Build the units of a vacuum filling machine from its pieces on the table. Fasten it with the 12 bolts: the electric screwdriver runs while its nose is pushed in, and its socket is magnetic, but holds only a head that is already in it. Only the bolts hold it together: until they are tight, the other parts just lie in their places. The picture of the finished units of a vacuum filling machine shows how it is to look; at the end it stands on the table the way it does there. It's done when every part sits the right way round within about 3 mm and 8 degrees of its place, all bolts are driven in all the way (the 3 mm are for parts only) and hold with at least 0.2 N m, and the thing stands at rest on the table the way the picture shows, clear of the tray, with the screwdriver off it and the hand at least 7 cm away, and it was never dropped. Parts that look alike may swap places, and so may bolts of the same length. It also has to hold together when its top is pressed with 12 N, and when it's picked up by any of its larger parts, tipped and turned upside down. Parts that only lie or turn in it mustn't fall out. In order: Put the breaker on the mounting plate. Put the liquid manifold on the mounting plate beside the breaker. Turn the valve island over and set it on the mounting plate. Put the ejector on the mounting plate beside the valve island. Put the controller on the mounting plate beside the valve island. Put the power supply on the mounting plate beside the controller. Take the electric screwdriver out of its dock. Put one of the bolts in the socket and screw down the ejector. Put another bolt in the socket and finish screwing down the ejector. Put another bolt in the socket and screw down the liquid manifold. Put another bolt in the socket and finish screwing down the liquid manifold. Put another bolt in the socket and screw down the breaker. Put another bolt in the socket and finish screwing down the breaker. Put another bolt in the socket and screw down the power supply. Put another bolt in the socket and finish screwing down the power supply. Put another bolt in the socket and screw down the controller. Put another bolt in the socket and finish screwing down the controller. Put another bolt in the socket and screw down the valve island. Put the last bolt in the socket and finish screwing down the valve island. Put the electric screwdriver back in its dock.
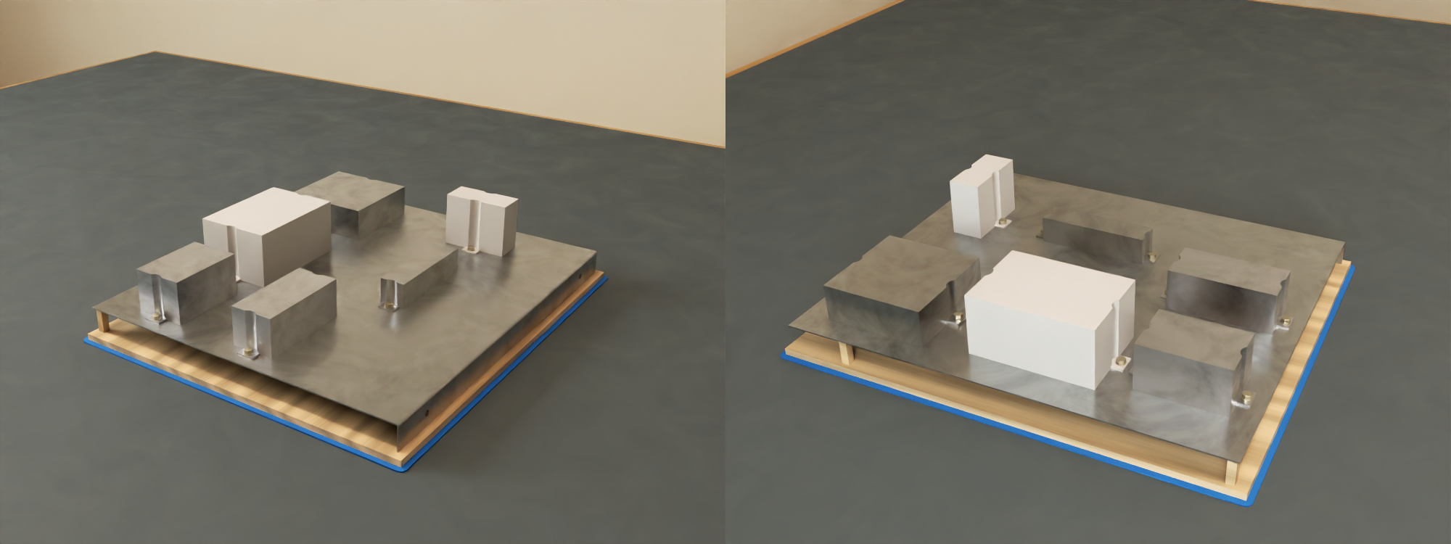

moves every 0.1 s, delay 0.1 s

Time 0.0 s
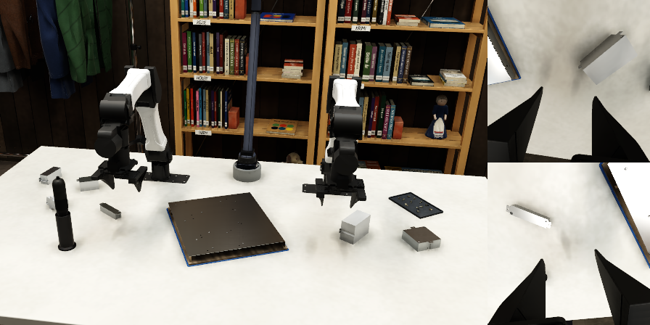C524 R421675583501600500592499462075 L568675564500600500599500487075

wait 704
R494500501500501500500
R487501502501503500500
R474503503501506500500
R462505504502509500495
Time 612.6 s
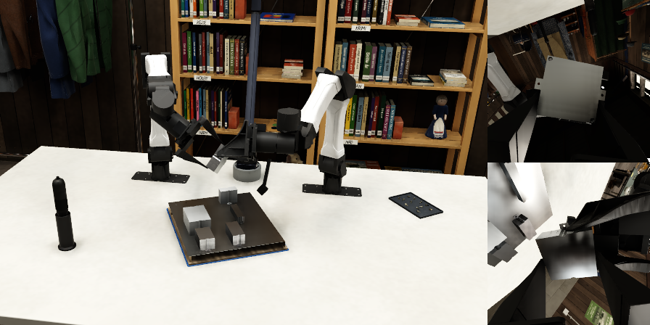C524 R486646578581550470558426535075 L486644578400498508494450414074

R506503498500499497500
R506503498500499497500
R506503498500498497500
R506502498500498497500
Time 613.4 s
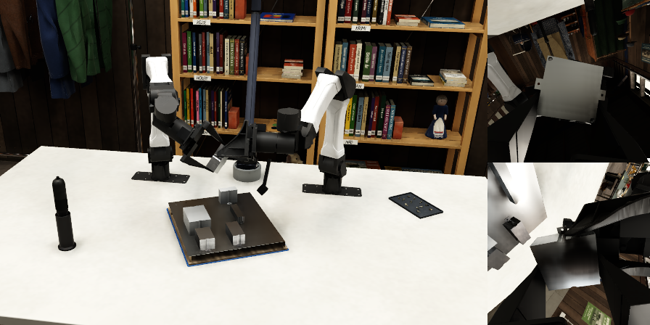C524 R489648577584545472553424536075 L486644578400498508494450414074

hold
hold
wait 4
R501499500500500499460
R500499500499500499460
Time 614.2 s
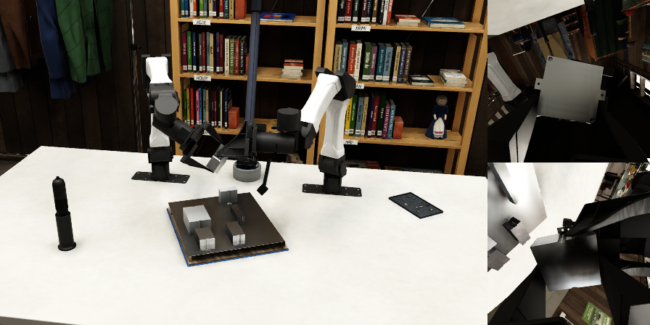C524 R489648577585545472553423536074 L486644578400498508494450414074

R499499499499500500490
R499498499499500500490
R500498500499499500490
hold
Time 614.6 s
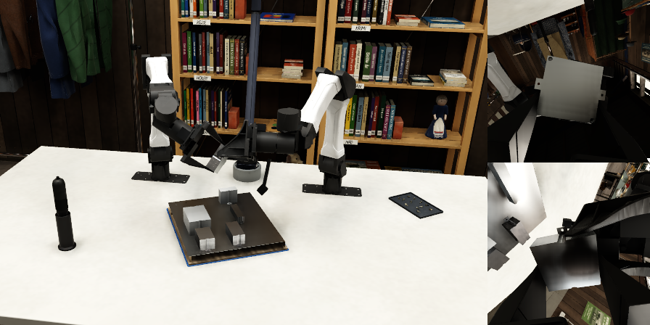C524 R489648577585545471553424537074 L486644578400498508494450414074

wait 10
L499488500495500503500
R501496500499499498500 L500494500497500502500
R502495500 L500498499499500500514
R503494500498498497500 L500500500500500500500
R503493500 L500501500500500500500
L500500500500500500500
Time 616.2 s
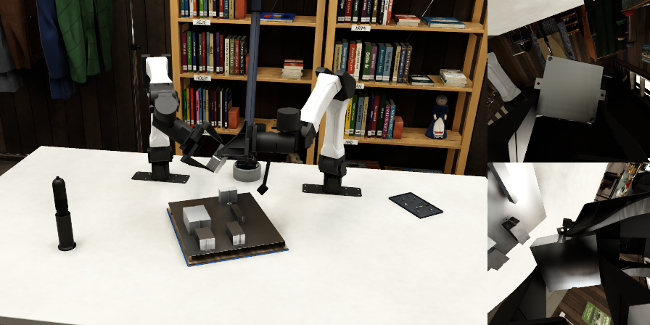C524 R489647577585545471553423536074 L486644578400498508494450413075

hold
L500500500
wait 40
L503500499
R503493500 L507500499
R503496500499498498500 L513500499
R503501500500499500500 L521500497
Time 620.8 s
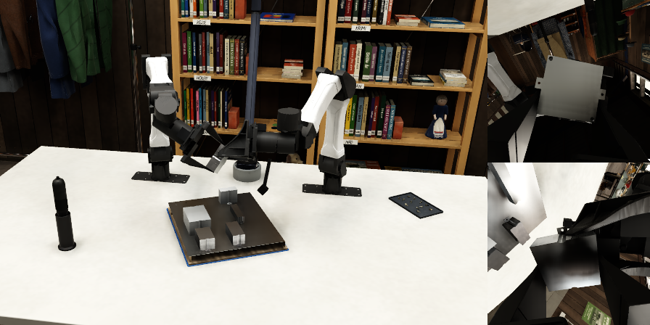C524 R489648577585545472553423536074 L488644577400498508494451413075

R501508500501500504500 L528502491502497499500
R499517501504501509500 L532504482505492498500
R497525505506501513500 L533505472508487498500
R495530509508501516500 L531505465510484498500
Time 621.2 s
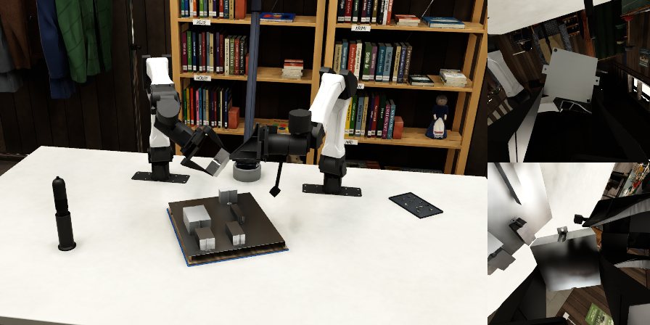C524 R488654577579554472561428532074 L498646574400500503498455411075

R494526510507501516500 L530509464512484497500
R493524510507500516500 L530511464513484497500
R492522511506500515500 L530512467513484498500
R490521511506499515500 L531512469514484498500
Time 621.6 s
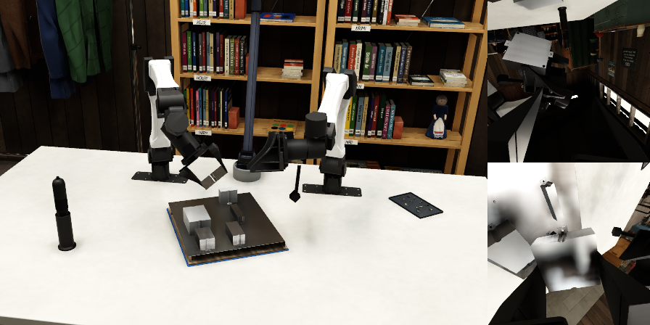C524 R484666581562575478578442523074 L510650561402505483515469406075

R488518513506498516500 L533511470514483498500
R487517515506497516500 L534511473513483498500
R485515517506496516500 L536512475513484499500
R484513517507496516500 L538514477513484499500
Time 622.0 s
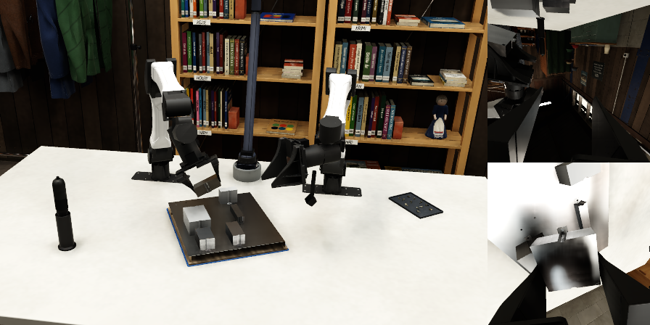C524 R478675587542590487590461521074 L522654550408512463535485408075

R482512517507495517500 L539514479514483499500
R481511517507494517500 L539514481513483500500
R480508518507494517500 L540514483513483500500
R479505518507493517500 L542514485513483500500
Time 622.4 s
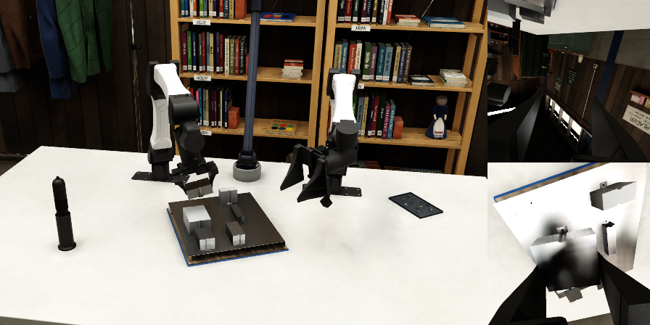C524 R470680594520598497595481525074 L536659543417520447554499416075

R481508516506494515500 L543514487513483501500
R486515511505495511500 L543514489513483501500
R491521507503497507500 L542513491513483501500
R495523504 L542513493513483501500
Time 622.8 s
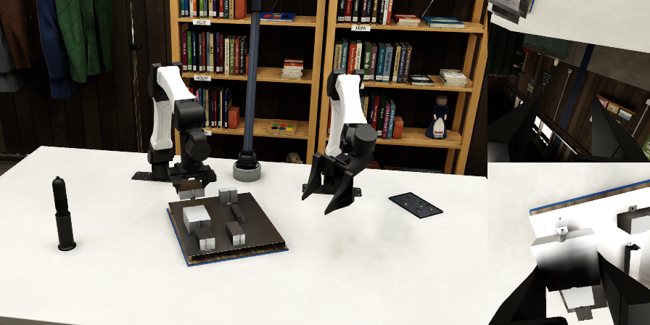C524 R463684598502600504595497531074 L552664538430529434571513431075

R497520503 L542513495513483502500
R499517502 L543514497513483502500
R500511503 L544513500513483502500
R499507503 L544513502512483503500
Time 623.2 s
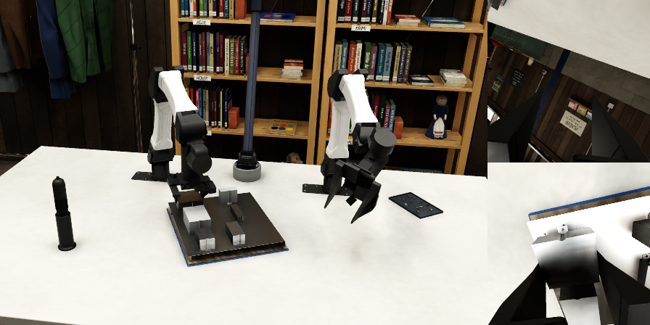C524 R463692598501600504595498531074 L568669537445539426584524451075

L544513504512483503500
L543513507512483503500
L542513509512482503500
L540512511512482503500
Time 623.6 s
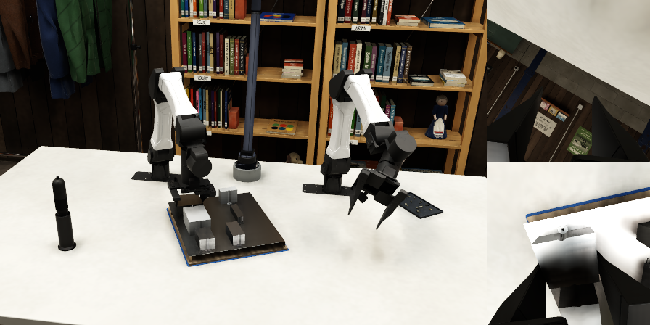C524 R463694599501600504595498531074 L584674539460549423591533474075

L540511512512482503500
L539510514512483503500
L538511516512483504500
L538511518512483504500
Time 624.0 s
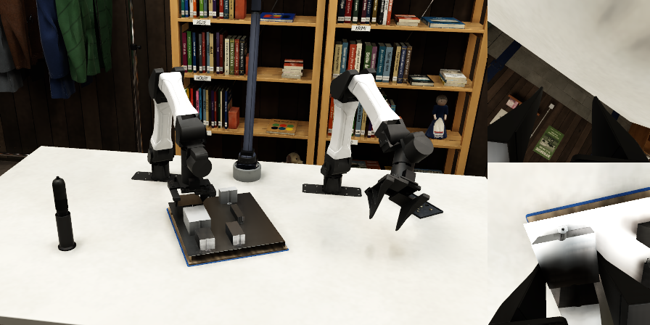C524 R463694599501600504595498531074 L599678543476560423592539501075

L537510520511482504500
L536509522511482504500
L534509524511482505500
L534509526511483505500
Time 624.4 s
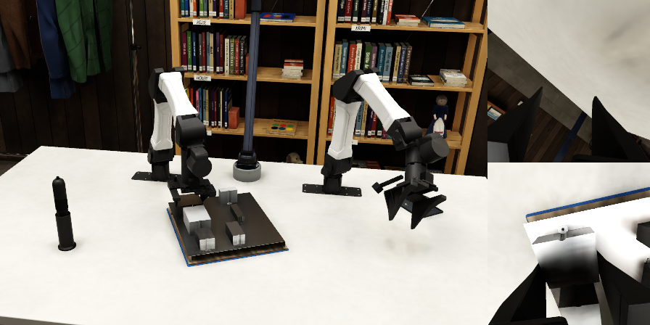C524 R463694599501600504595498531074 L613681551489569429587542527075

L533510527511483505500
L531510528511482505500
L529509529511482505500
L528508530511482505500
